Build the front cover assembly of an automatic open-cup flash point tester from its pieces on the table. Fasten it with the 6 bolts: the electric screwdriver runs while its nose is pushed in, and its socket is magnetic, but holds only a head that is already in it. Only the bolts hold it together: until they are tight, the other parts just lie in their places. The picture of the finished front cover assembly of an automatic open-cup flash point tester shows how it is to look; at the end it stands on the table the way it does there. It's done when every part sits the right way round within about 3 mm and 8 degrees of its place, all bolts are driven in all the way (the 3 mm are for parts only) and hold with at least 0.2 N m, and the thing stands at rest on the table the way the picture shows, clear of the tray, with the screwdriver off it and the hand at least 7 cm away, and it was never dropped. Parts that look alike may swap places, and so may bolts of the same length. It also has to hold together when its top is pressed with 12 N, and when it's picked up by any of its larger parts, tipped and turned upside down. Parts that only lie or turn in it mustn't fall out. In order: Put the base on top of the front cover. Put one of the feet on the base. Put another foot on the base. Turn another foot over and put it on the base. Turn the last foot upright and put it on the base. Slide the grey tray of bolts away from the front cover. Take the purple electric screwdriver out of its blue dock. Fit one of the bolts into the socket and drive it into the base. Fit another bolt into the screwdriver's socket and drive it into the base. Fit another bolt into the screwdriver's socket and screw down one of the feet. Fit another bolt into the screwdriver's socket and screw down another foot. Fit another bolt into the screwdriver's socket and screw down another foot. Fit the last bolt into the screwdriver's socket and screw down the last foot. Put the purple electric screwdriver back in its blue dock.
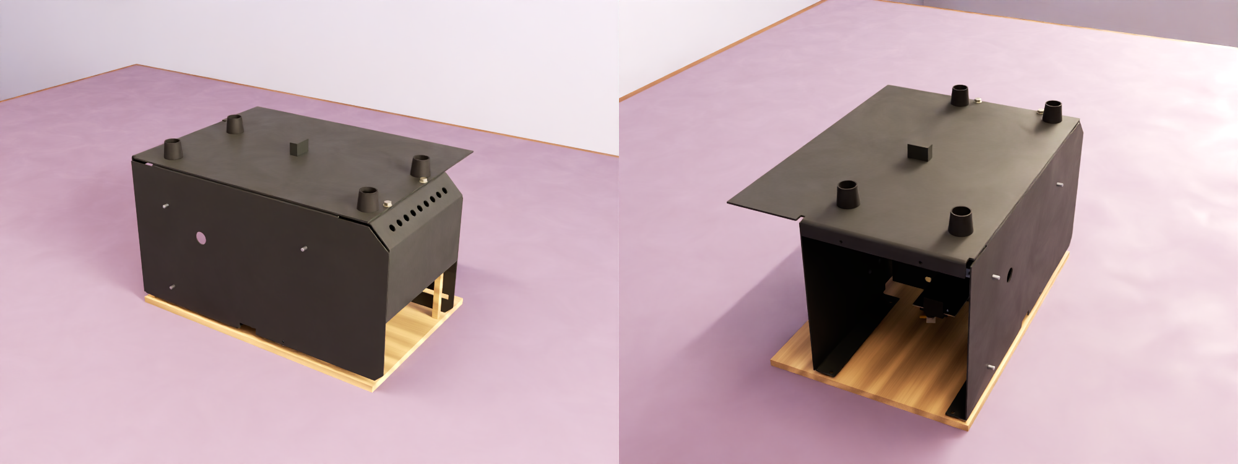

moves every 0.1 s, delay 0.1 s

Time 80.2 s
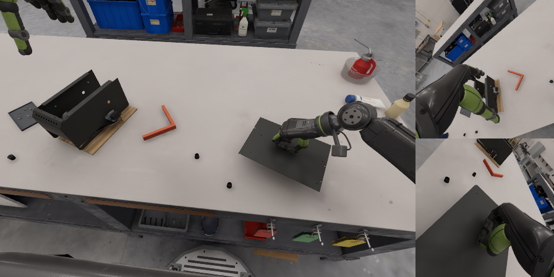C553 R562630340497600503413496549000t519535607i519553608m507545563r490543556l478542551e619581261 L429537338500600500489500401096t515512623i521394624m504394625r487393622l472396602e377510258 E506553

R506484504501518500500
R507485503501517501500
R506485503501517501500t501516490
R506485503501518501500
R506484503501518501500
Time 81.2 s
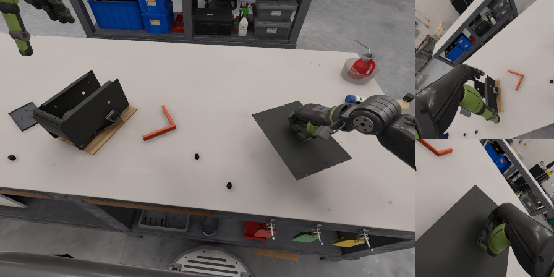C553 R569616345499600508463492592000t519535607i519553608m507545563r490543556l478542551e623577257 L429538338500600500489500401096t515512623i521394624m504394625r487393622l472396602e377510258 E506553

R506485504501517501500
R505484504501517500500
R505484504501518500500
R505485503500518500500
R506485503500517501500
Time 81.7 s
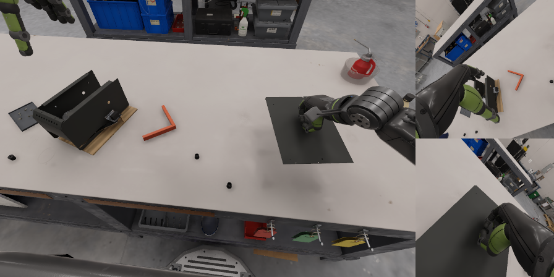C553 R572609347501599510496490599000t519535607i519553608m507545563r490543556l478542551e621578261 L429538338500600500489500401096t515512623i521394624m504394625r487393622l472396602e377510258 E506553

R506485503501517501500
R505485503501517500500
R505485504501517500500
R505485504501518500500t500516490e492498516
R505485504501518500500
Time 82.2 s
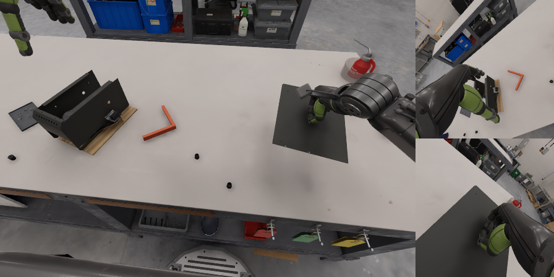C553 R576602350503599511529489595000t519535607i519553608m507545563r490543556l478542551e617578267 L429538338500600500489500401096t515512623i521394624m504394625r487393622l472396602e377510258 E506553

R505486503501515500500
R504489502500511501500
R503492500500507500500
hold
hold
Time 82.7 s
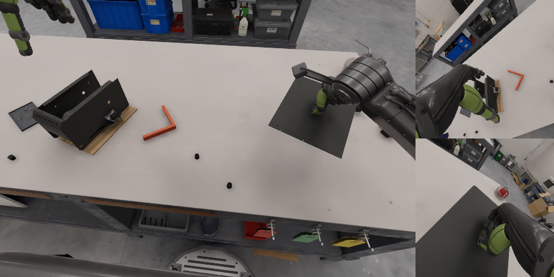C553 R578598351505599511549488586000t519535607i519553608m507545563r490543556l478542551e614577272 L429538338500600500489500401096t515512623i521394624m504394625r487393622l472396602e377510257 E506553

R500497499500500500500
hold
hold
hold
B500502500
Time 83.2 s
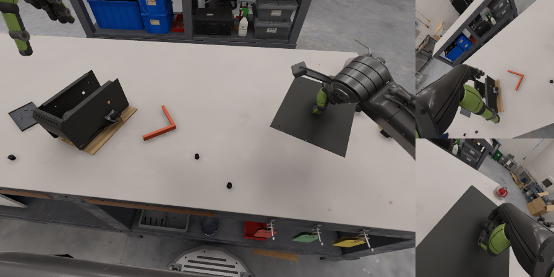C553 R578598352505599511549488586000t518535607i519553608m507545563r490543556l478542551e614577272 L429538338500600500489500401096t515512623i521394624m504394625r487393622l472396602e377510257 E506553

B500507500
B500513500
B500520500
B500526500
B500532500
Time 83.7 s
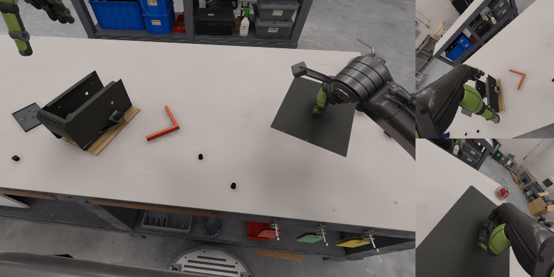C553 R577598352505599511549488586000t518535607i519553608m507545563r490543556l478542551e613577273 L429538338499600500489500401096t515512623i521394624m504394625r487393622l472396602e376510258 E506553

B500537500
B500542500
B500546500
B500551500
B500555500
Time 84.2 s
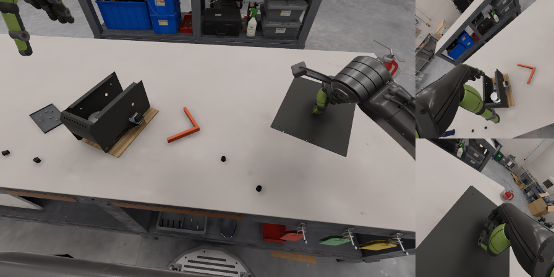C553 R578598352505599511549488586000t518535607i519553608m507545563r490543556l478542551e614577272 L429538338500600500489500401096t515512623i521394624m504394625r487393622l472396602e377510257 E506553

B500558500
B500561500
B499563500
B499564500
B500565500
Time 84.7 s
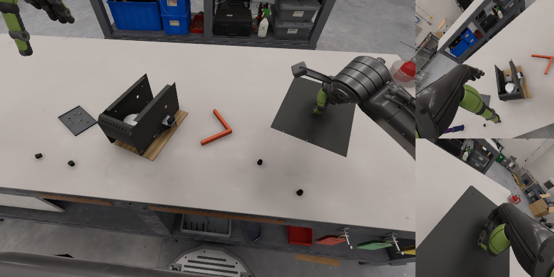C553 R578598351505599511549488586000t518535607i519553608m507545563r490543556l478542551e610577273 L429538338500600500489500401096t515512623i521394624m504394625r487393622l472396602e374510258 E506553

R500497498t501517489 B500565501
B500565500
B500564500
B500562500
B500560500
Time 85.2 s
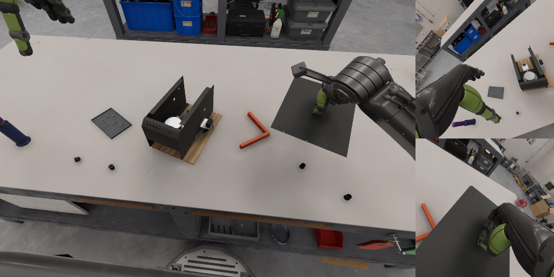C553 R578598351505599511549488586000t518535607i519554608m507545563r490543556l478542551e611577273 L429538338500600500489500401096t515512623i521394624m504394625r487393622l472396602e374510258 E506553

B500558500
B500554500
B500550500
B500546500
B500542500
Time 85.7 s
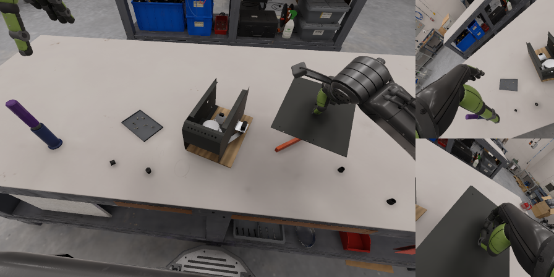C553 R578598351505599511549488586000t518535607i519554608m507545563r490543556l478542551e615577272 L429538338500600500489500401096t515512623i521394624m504394625r487393622l472396602e378510257 E506553

B500536500
B499530500
B499525500
B500519500
B500513500
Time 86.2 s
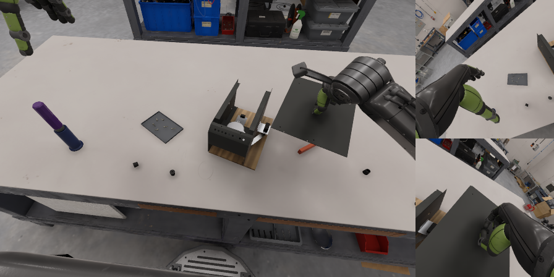C553 R578598351505599511549488586000t518535607i519554609m507545563r490543556l478542551e614577272 L429538338500600500489500401096t515512623i521394624m504394625r487393622l472396602e377510258 E506553

B500506500
Rt500517489
hold
Ri504484488
hold
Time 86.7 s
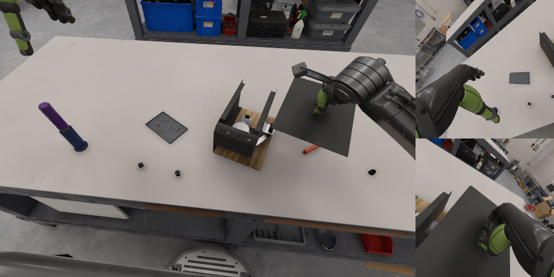C553 R578598351505599511549488586000t518535607i519554609m507545563r490543556l478542551e614577272 L429538338500600500489500401096t515512623i521394624m504394625r487393622l472396602e377510257 E506553

Ri504484487
hold
hold
hold
hold
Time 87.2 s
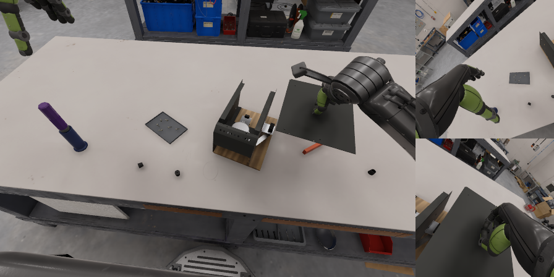C553 R578598351505599511549488586000t517536607i519554609m507545563r490543556l478542551e614577272 L429538338500600500489500401096t515512623i521394624m504394625r487393622l472396602e378510257 E506553

hold
hold
hold
hold
hold
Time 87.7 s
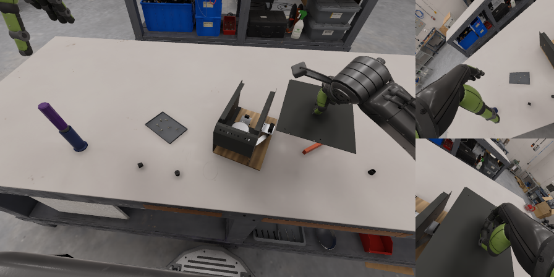C553 R578598351505599511549488586000t517536607i519554609m507545563r490543556l478542551e614577272 L429538338500600500489500401096t515512623i521394624m504394625r487393622l472396602e377510257 E506553

hold
hold
hold
Rt502516489
hold
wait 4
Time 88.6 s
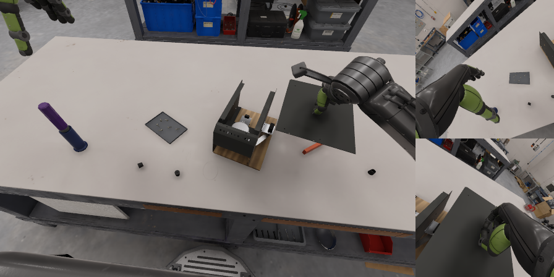C553 R578598351505599511549488586000t517536607i519554609m507545563r490543556l478542551e614577272 L429538338500600500489500401096t515512623i521394624m504394625r487393622l472396602e377510257 E506553

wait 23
Ri504484487
hold
hold
hold
hold
hold
hold
hold
hold
hold
hold
hold
hold
R499497499
R492497502
R483498506
R474499510501501500500
R469500512502501499500
R468500513
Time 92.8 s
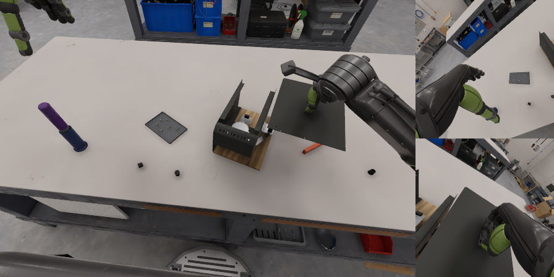C553 R569599355505599511550488586000t517536607i519554609m507545563r490543556l478542551e607580280 L429538338500600500489500401096t515512623i521394624m504394625r487393622l472396602e377510258 E506553

R468500512501501500500
R468501512501501500500t503517489
R469501512502501500500
R470501512e475499517
R472501512501500499500
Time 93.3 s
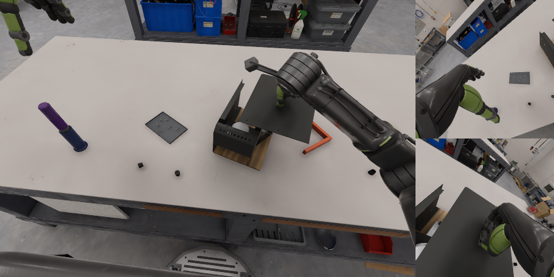C553 R552601363506599513551485585000t517536607i519554609m507545563r490543556l478542551e592581291 L429538338500600500489500401096t515512623i521394624m504394625r487393622l472396602e378510257 E506553

R477501509501500499500
R484501506
R488502504
R491503503
R494501501501500501500
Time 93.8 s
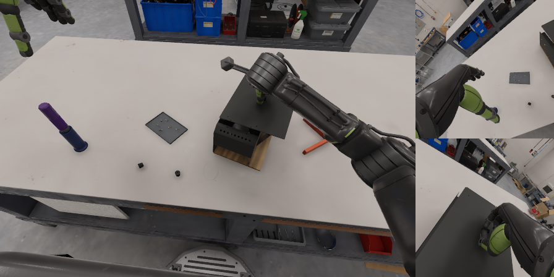C553 R542603367507599514551484585000t517536607i519554609m507545563r490543556l478542551e585582295 L429538338500600500489500401096t515512623i521394624m504394625r487393622l472396602e378510257 E506553

hold
hold
R501497498
hold
hold
